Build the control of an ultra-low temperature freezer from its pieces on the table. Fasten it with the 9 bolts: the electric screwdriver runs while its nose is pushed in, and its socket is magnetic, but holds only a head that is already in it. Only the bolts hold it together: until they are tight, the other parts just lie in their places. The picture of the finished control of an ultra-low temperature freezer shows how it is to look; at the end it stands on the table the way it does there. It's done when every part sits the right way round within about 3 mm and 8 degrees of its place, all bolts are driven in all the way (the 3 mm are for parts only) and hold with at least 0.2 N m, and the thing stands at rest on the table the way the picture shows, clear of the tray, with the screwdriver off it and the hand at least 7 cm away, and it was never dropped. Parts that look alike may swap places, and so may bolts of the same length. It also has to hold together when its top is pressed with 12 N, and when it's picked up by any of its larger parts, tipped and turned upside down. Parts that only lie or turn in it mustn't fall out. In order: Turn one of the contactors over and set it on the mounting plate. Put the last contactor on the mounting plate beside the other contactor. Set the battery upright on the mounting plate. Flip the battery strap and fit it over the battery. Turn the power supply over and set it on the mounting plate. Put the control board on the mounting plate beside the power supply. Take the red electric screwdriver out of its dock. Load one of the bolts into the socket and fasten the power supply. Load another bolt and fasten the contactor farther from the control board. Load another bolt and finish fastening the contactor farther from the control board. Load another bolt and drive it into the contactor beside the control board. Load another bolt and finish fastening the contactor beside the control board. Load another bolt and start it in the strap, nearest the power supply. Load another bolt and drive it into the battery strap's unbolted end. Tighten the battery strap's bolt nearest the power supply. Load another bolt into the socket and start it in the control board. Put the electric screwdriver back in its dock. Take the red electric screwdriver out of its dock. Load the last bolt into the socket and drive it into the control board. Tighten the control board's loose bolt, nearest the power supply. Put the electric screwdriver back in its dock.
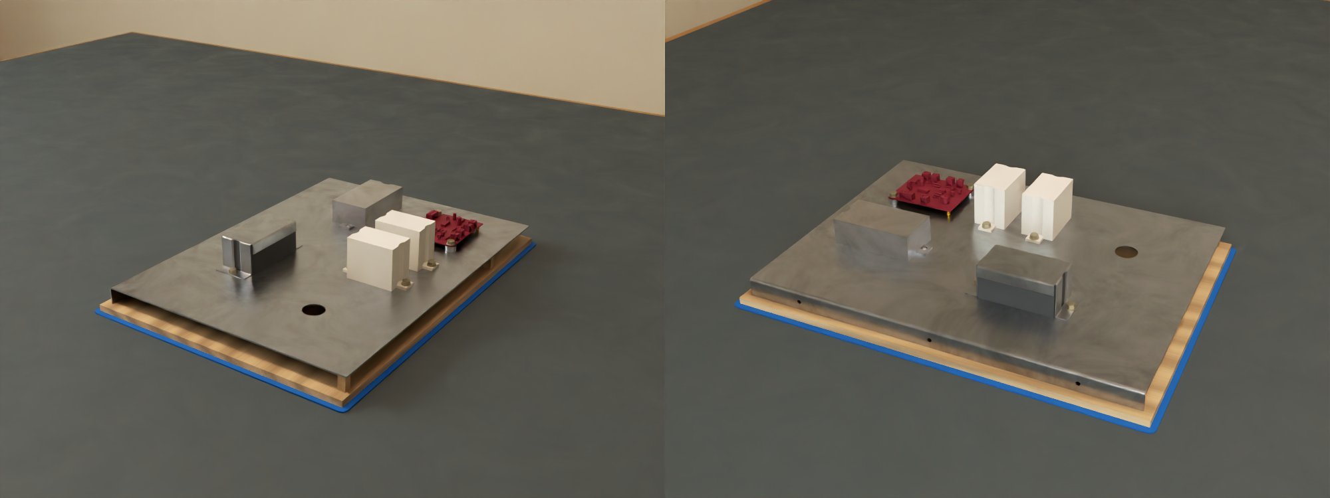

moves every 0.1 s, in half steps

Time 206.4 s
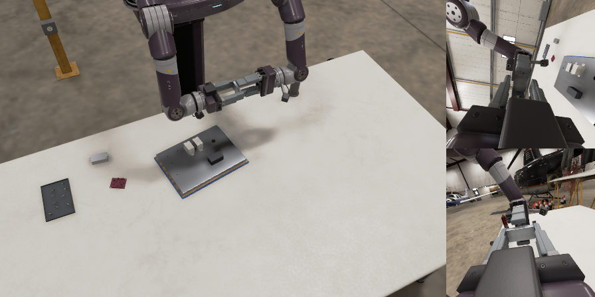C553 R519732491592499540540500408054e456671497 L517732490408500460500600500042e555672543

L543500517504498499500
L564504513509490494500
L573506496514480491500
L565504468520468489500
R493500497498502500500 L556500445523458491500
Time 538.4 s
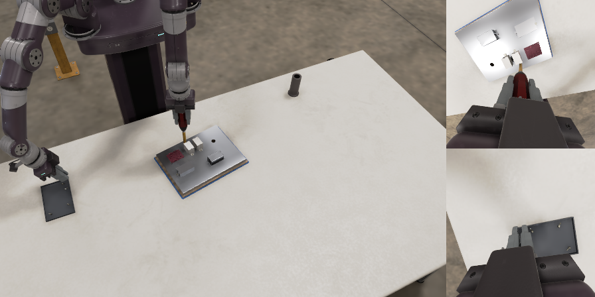C553 R367791438532594513535500406007e362683472 L470761478500600497400500500030e470639508

R500518502
hold
hold
hold
hold
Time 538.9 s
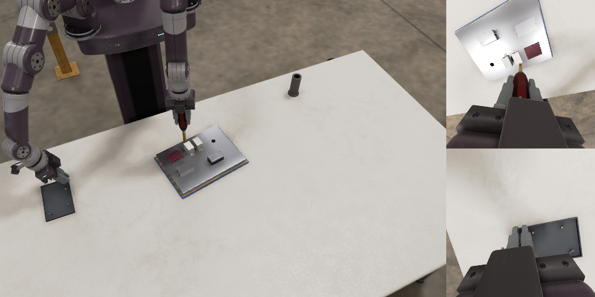C553 R367794438532594512535500406007e362685472 L470761478500600497400500500030e470639508

hold
hold
hold
hold
hold
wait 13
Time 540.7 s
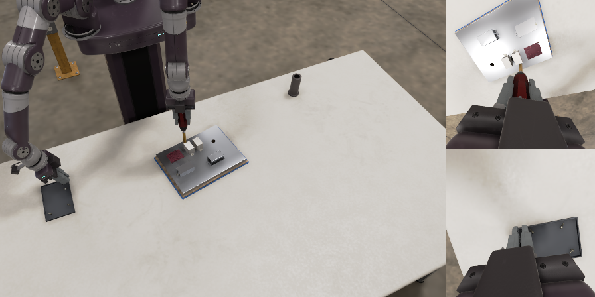C553 R367794438532594512535500406007e362685472 L470761478500600497400500500030e470639508

hold
hold
hold
hold
hold
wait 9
